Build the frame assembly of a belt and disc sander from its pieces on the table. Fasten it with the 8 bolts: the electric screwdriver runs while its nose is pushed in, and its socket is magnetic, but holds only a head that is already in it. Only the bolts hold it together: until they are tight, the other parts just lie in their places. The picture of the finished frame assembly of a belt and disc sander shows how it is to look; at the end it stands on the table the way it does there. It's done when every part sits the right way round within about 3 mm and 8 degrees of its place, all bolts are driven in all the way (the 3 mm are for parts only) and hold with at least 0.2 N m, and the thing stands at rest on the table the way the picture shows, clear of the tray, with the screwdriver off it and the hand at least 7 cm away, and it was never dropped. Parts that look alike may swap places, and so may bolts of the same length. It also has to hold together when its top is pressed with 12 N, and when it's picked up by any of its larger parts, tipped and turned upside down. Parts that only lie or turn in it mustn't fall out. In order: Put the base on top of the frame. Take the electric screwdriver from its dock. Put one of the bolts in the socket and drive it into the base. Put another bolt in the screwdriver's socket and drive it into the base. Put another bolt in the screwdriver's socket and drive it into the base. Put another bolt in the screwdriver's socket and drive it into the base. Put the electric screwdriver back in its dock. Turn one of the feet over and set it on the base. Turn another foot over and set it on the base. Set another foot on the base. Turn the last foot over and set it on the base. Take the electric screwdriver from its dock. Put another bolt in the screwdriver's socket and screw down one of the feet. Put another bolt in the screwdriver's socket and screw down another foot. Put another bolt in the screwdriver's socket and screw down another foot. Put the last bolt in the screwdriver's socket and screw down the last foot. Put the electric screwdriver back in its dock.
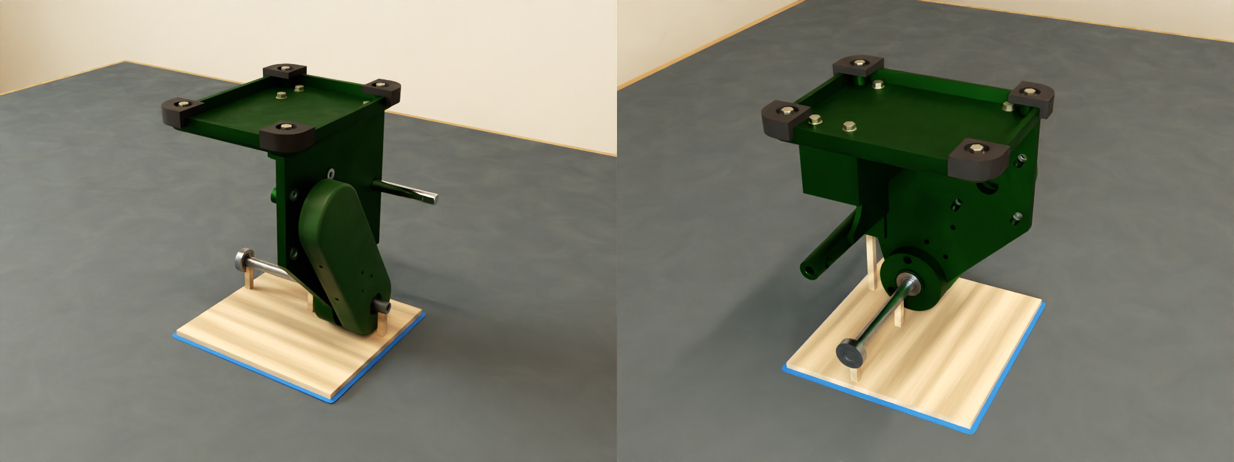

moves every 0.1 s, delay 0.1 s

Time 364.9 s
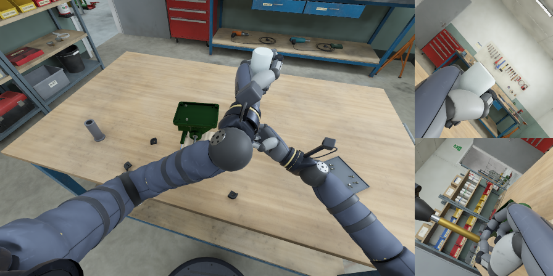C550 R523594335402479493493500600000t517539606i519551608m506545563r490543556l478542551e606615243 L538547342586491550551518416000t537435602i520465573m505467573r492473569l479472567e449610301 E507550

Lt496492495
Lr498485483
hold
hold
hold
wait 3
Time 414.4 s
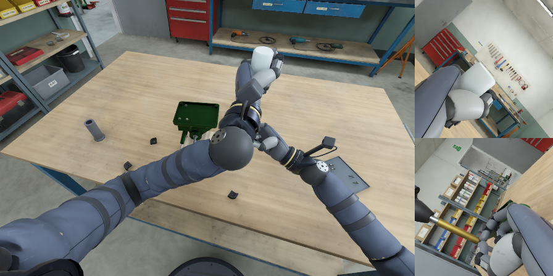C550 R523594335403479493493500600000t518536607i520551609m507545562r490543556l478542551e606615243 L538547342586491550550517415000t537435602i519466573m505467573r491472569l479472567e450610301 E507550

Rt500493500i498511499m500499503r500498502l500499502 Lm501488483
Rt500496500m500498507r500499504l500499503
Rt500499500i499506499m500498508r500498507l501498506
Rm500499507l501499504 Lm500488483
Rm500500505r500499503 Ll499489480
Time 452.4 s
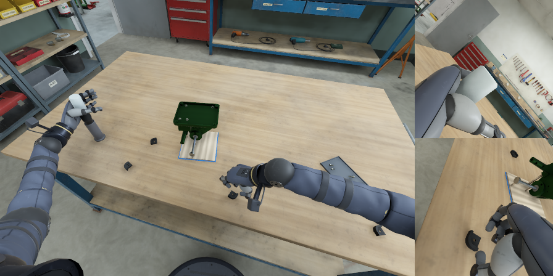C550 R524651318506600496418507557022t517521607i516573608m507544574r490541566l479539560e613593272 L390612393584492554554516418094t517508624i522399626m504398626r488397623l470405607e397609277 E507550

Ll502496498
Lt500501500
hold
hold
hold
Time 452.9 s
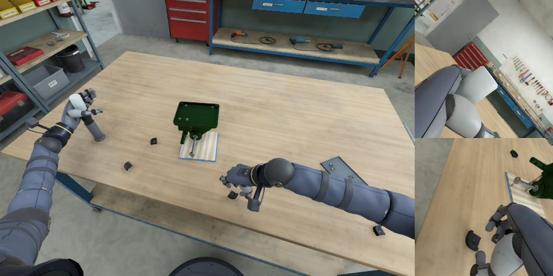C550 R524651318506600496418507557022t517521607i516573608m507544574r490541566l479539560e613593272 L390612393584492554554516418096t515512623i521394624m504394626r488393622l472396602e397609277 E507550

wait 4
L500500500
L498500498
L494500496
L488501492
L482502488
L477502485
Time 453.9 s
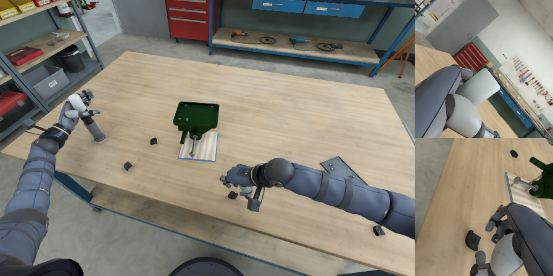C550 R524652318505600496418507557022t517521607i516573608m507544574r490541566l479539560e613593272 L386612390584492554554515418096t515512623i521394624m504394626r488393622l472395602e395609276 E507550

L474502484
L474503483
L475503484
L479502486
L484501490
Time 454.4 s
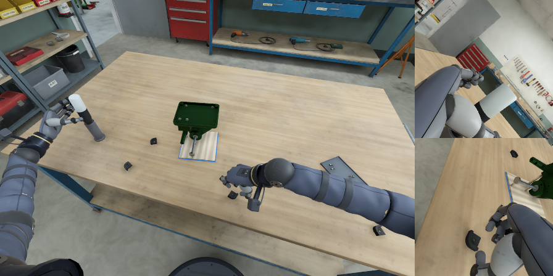C550 R524651318506600496418507557022t517521607i516573608m507544574r490541566l479539560e613593272 L372614381584492554555515418096t515512623i521394624m504394626r488393622l472395602e390605274 E507550

L490501493
L495500496
hold
hold
L500500500
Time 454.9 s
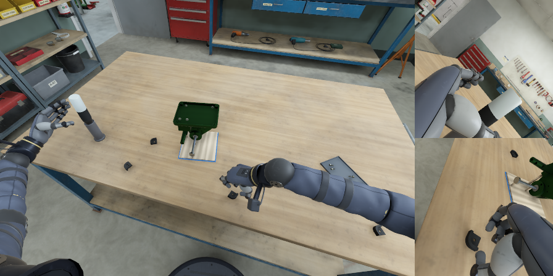C550 R524651318506600496418507557022t517521607i516573608m507544574r490541566l479539560e613593272 L368614379584491554554515417096t515512623i521394624m504394626r488393622l472395602e389604274 E507550

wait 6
Li499500500m500503500
Li498500500m500524497r500513501l500503502
Li496500500m500552480r500541494l502527507
Li495500500m501554461r501562468l506556495
Lm502537457r502552450l507562467
Lr502526454l505538454
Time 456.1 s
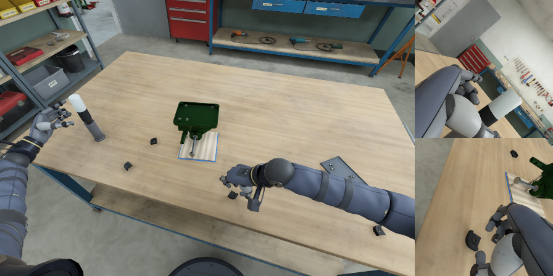C550 R524651318506600496418507557022t517521607i516573608m507544574r490541566l479539560e613593272 L368614379584491554554515417076t515512623i517394624m505449598r489447605l476438606e389604274 E507550

Lr501505476l501511465
Lm501502493l500499484
Lm501500495r500500498l500499495
Lr500500498l500499497
Lr500500498l501500498
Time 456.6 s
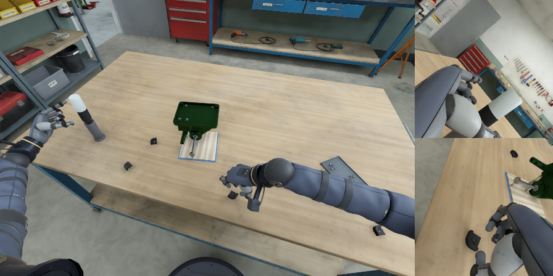C550 R524651318506600496418507557022t517521607i516573608m507544574r490541566l479539560e613593272 L368614379584491554554515417071t515512623i516396624m507456575r490460569l478461561e389604274 E507550

Lr500500498
Lr500500498
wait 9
R500503500
R500507500
R499510499
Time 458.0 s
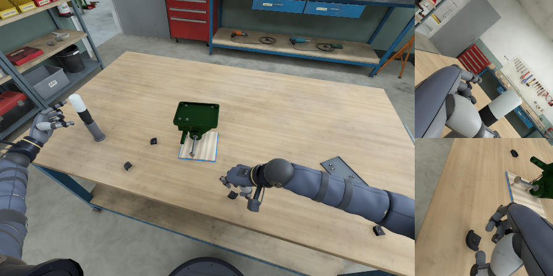C550 R524652318506600496418507557022t517521607i516573608m507544574r490541566l479539560e613593272 L368614379584491554554515417071t515512623i516396624m507456574r490460567l479461560e389604274 E507550

R499513499
R500513500
R500510500
R500507500
R500504500
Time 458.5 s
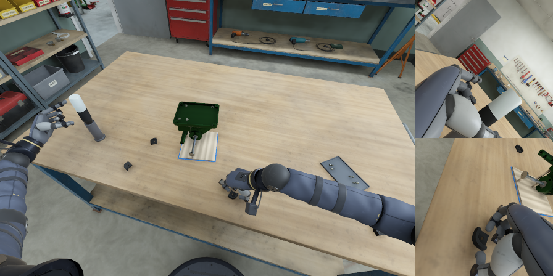C550 R523659318506600496418507557022t517521607i516573608m507544574r490541566l479539560e611596271 L368614379584491554554515417071t515512623i516396624m507456574r490460567l479461560e389604274 E507550

hold
R500502499
Rt500505500i500496501
hold
Ri500496501
Rt501503500i501495500
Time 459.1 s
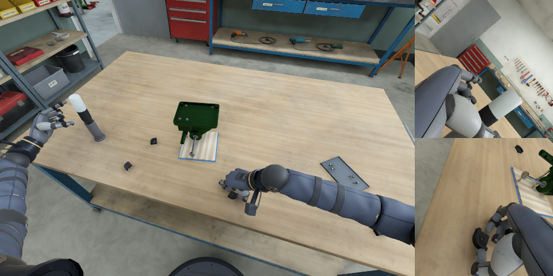C550 R523659318505600496418506557017t517525607i517570608m507544574r490541566l479539560e611596271 L368614379584491554554515417071t515512623i516396624m507456574r490460567l479461560e389604274 E507550

Ri501495500
Ri501495500
Rt500498500i500499500
Rt499500499i500498499m500500499r500500499l500501499
Rt499503498i500496498m500500497r500500497l500500497
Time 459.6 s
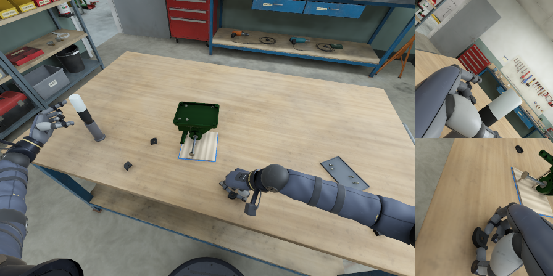C550 R523659318505600496418506557014t518526607i518566608m507544574r490541566l479539560e611596271 L368614379584491554554515417071t515512623i516396624m507456574r490460567l479461560e389604274 E507550

Rl501500497
Rt501504499i501495499m500500497r500500497l501500497
Rm500500497r500500497l501501497
Rm500500497
Rm500500497r500500497l500500498
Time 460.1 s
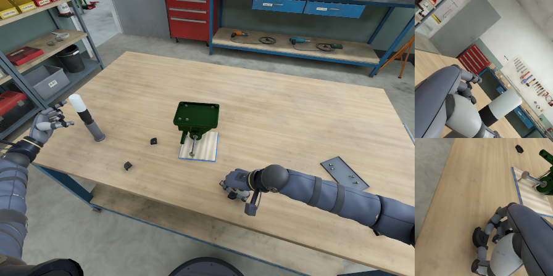C550 R523659318505600496418506557013t518527606i518566607m507544569r490541561l479540555e611596271 L368614379584491554554515417071t515512623i516396624m507456574r490460567l479461560e389604274 E507550

R501501499m500500497r500501497l500500498
R501498499m500500497l500500498
R501495500i501494498m500500497r500501497l500501498e502495503
R500489500t499503499m500500497
R500486500m500501498r500501498l500501499
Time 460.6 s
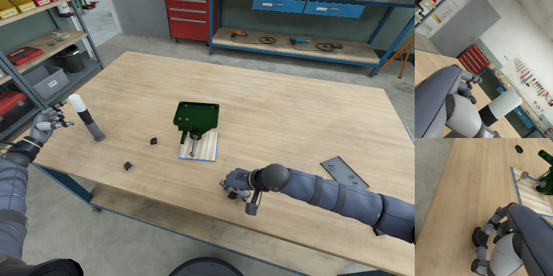C550 R523656318506600496418507557012t518528606i518566608m507544564r490542557l479540552e612595271 L368614379584491554554515417071t515512623i516396624m507456574r490460567l479461560e389604274 E507550

R500489500m500501498l500501499
R500493500r500501499
Rl500501499
hold
hold
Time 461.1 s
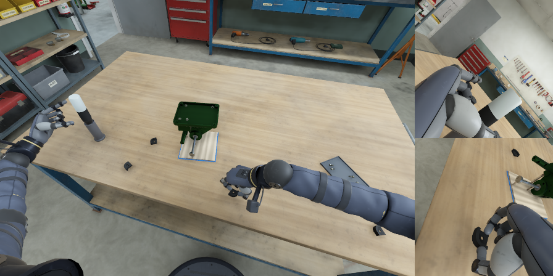C550 R523653318506600496418507557013t517528606i518566608m507545562r490543556l478542551e612593272 L368614379584491554554515417071t515512623i516396624m507456574r490460567l479461560e389604274 E507550

R500499500
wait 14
Ri501494497
hold
hold
hold
hold
hold
hold
hold
hold
hold
Rt500502500
hold
hold
Rt500503499
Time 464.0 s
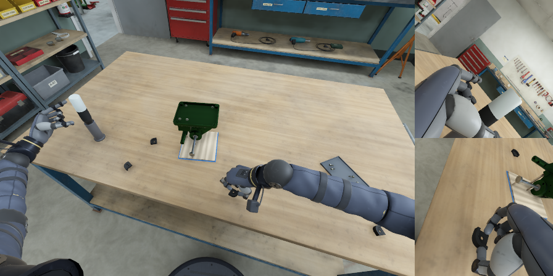C550 R523653318506600496418507557013t518527607i518565608m507545562r490543556l478542551e612593272 L368614379584491554554515417071t515512623i516396624m507456574r490460567l479461560e389604274 E507550

hold
hold
hold
hold
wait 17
R498493501498501502500 L503499496501500501500t500487501i500508501
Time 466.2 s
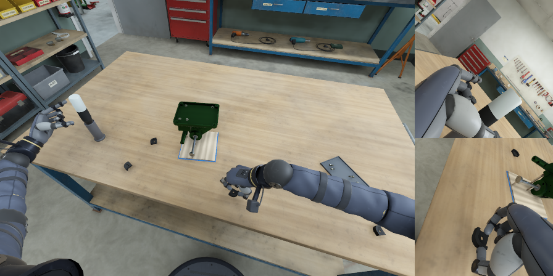C550 R523653318506600496418507557013t518527607i518565608m507545562r490543556l478542551e612593272 L368614379584491554554515417071t515512623i516396624m507456574r490460567l479461560e389604274 E507550

R495480503494503505500 L508497490503501503500t500484500i500512501e505511488
R492472504491505509500 L516495481506502505500t500485497i500512500
R490471504488506511500 L525493472510503508500t500489492
R489470505487506512500 L532490467512503511500t500487484i499508489
R489470506487506512500 L536485467513504512500i500512482
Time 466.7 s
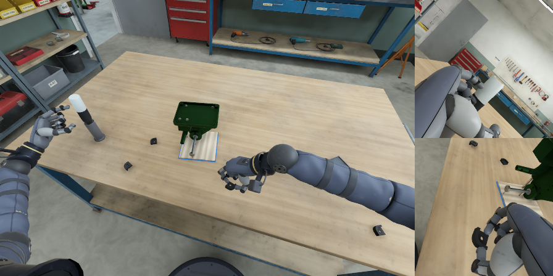C550 R519641319490598481422505563013t518527607i518565608m507545562r490543556l478542551e613590274 L377612369586495550549530419044t516492619i516410625m507456574r490460567l479461560e392611264 E507550

R488471506487506512500 L538482469513504511500t501489490i501511484
R487473506487506512500 L539481472513504511500t500496496i501509491
R487473506487506512500 L540480474513504511500t501497499i501503498e512511477
R487473506487506512500 L540479475513505511500i500501499
R486473506487506513500 L541479476513505511500t500496499i500502499m500500499r500500499l500500499
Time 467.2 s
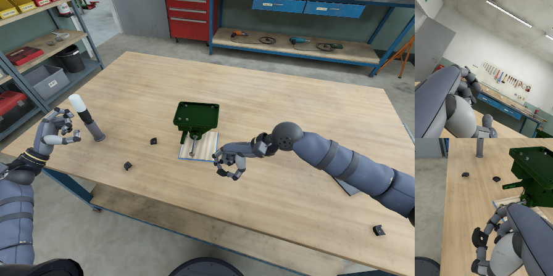C550 R510623322463583458430504571013t518527607i518565608m507545562r490543556l478542551e610589279 L400601351590504544532561428025t517481607i516425608m507456574r490460567l479461560e400621245 E507550

R485474506487507513500 L541479478513504511500t500492498i501506498m500500497r500500497l500500498
R484475506487507512500 L542478480513504511500t501489497i502510497l500500497e510506488
R484475505488506512500e493502506 L543478482513504511500t501491498i501509498m500500497r500500497l501500497
R483476506488506512500 L544477484513504511500t500505501i499496502m500500502r500500502l500500502
R482477506487506512500 L545477485513504511500r500500502l500500502
